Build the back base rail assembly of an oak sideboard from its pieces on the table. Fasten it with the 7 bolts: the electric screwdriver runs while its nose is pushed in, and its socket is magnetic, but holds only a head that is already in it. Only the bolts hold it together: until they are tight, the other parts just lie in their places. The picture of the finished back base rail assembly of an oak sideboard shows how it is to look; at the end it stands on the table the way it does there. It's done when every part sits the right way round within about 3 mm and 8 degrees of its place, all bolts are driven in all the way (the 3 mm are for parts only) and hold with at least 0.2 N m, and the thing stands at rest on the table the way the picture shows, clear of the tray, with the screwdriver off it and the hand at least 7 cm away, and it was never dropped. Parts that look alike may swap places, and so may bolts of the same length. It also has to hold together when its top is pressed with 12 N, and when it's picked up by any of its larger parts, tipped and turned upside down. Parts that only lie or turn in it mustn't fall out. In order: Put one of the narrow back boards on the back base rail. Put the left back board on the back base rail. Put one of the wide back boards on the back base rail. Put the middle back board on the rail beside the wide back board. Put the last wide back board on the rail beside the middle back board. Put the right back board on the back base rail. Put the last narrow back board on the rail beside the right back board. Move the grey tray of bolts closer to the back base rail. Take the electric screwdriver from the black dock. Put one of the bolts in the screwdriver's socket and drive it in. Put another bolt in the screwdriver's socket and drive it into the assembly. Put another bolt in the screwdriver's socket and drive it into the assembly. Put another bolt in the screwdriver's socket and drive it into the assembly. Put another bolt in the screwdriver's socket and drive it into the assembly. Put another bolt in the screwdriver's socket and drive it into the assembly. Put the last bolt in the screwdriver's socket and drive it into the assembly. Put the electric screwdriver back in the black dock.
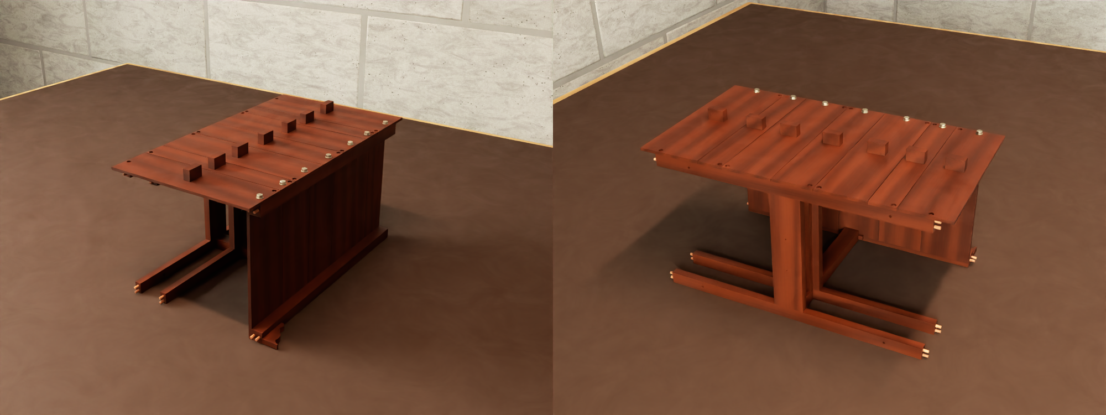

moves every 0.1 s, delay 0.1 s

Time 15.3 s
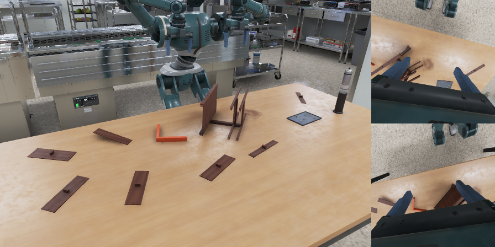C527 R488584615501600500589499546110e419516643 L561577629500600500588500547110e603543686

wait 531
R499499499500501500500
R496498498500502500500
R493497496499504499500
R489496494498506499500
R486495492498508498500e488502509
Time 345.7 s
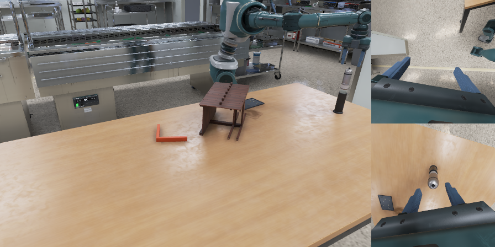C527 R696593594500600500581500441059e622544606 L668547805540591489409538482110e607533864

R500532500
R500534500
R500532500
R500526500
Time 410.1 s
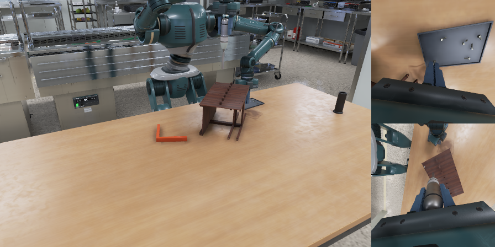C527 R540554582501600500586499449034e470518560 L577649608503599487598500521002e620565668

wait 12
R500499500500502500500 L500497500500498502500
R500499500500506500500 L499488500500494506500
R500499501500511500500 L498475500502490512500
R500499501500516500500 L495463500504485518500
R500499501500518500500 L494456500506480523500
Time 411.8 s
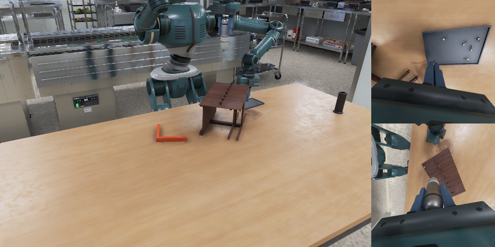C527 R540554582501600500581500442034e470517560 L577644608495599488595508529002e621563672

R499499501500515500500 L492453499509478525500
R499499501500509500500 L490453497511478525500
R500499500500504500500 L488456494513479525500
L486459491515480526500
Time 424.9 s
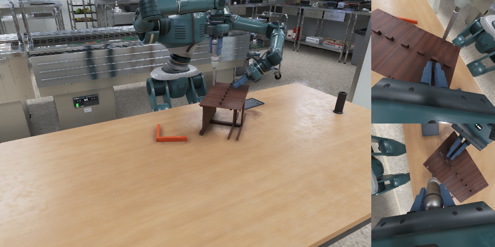C527 R531577585501600500567499425034e462526554 L554614579423564503504500600009e615561648

R500505499
hold
hold
hold
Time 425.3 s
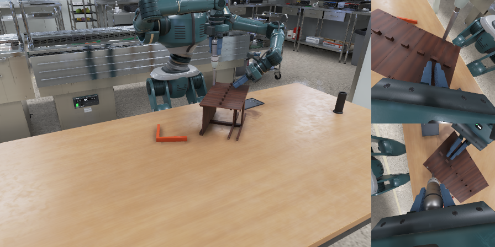C527 R531577585501600500567499425034e462526554 L554614579423564503504500600009e615561648

hold
hold
hold
hold
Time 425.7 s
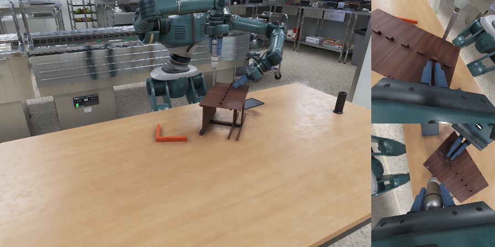C527 R531577585501600500567499425034e462526554 L554614579423564503504500600009e615561648

R501505500
hold
hold
R500504499
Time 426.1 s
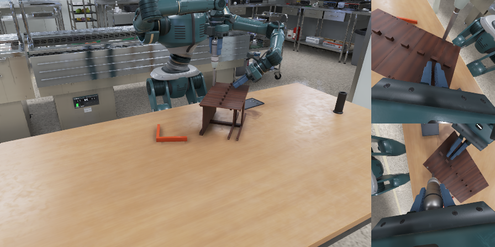C527 R531577585501600500567499425034e462526554 L554614579423564503504500600009e615561648

hold
R500505499
hold
hold
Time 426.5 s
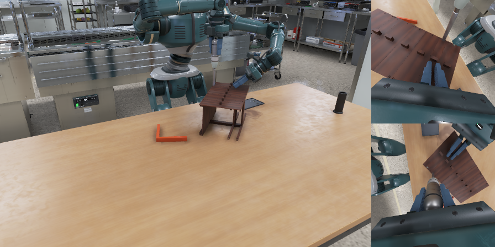C527 R531577585501600500567499425034e462526554 L554614579423564503504500600009e615561648

hold
hold
hold
hold
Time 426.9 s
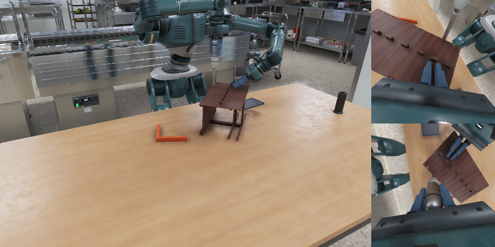C527 R531577585501600500567499425034e462526554 L554614579423564503504500600009e615561648

hold
R501505499
hold
hold
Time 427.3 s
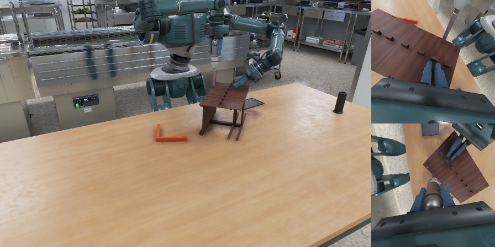C527 R531577585501600500567499425034e462526554 L554614579423564503504500600009e615561648

R500505500
hold
hold
hold
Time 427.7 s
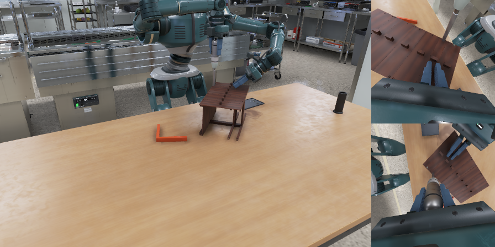C527 R531578585501600499567499425034e462526554 L554614579423564503504500600009e615561648

hold
hold
hold
hold
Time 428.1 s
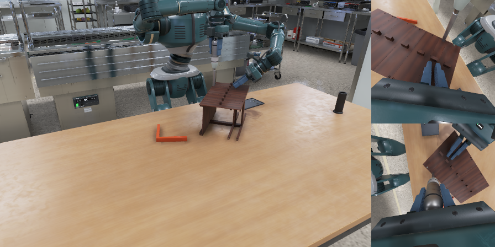C527 R531578585501600500567499425034e462526554 L554614579423564503504500600009e615561648

R500505499
hold
hold
hold
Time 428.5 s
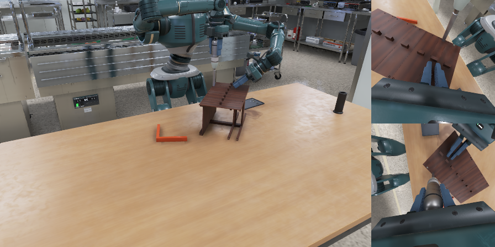C527 R531578585501600500567499425034e462527553 L554614579423564503504500600009e615561648

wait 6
R501503499
R501499499
R500495499
R499492499
R499489499
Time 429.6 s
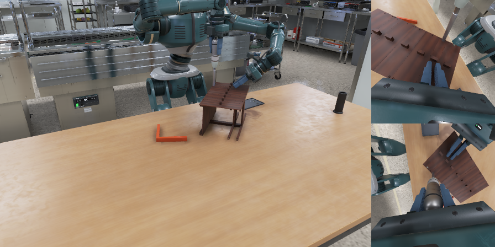C527 R531577585500600500567500425034e462526554 L554614579423564503504500600009e615561648

R497486499
R497490499
R498495498
R499498499
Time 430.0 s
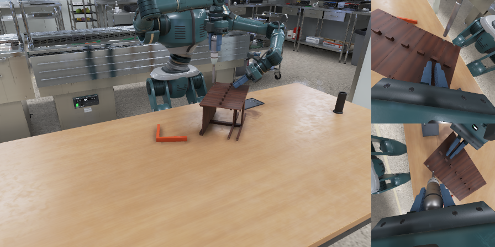C527 R530572584501600500567499425034e461524554 L554614579423564503504500600009e615561648

hold
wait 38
R501498500
R502493499 L500502501
R505486499 L500498501
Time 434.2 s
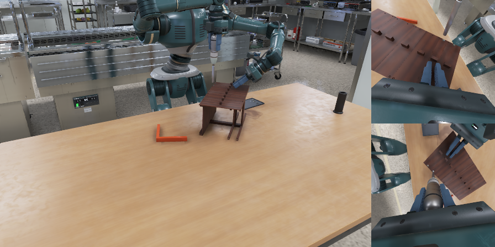C527 R529572584501600500567499425034e461524554 L554614579423564503504500600009e615561648

R511477498 L500491501
R517471497 L500483500
R519470497 L503480503503497499500
R518471497 L506481507507494498500
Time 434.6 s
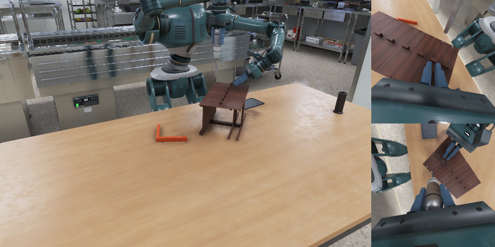C527 R534564583500600500567500425034e464521556 L554611579423564503504500600009e615559648

R513479498 L513482515513488496500
R508486499 L519483521519483494500
R504493500 L523484525522479492500
R502497500 L523487526523477492500
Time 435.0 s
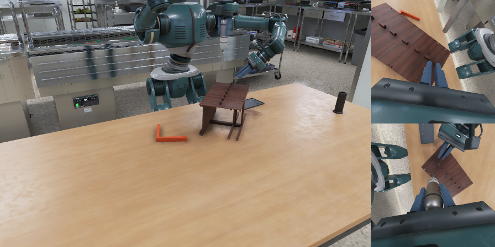C527 R539555582500600500567500425034e469517560 L559603585427568502487482597009e618553655

L523488526523476492500e506480529
L524488525522475492500
L523489525521475493500
L523491527521475493500
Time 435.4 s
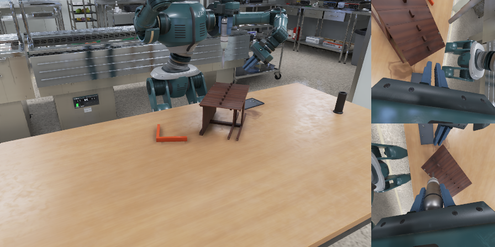C527 R540554582501600500567499425034e470516560 L569597595434575501452457576009e621545668

L523491526520474493500
L523493524520473492500
L521497522519473493500
L518502520518473493500
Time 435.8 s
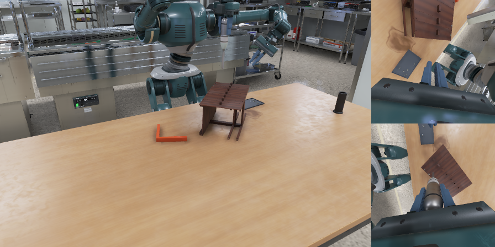C527 R540554582501600500567499425034e470516560 L578593606442581500425446537009e621542680

L517506519517472493500
L515509516517471493500
L513514514516471493500
L512518511515471493500
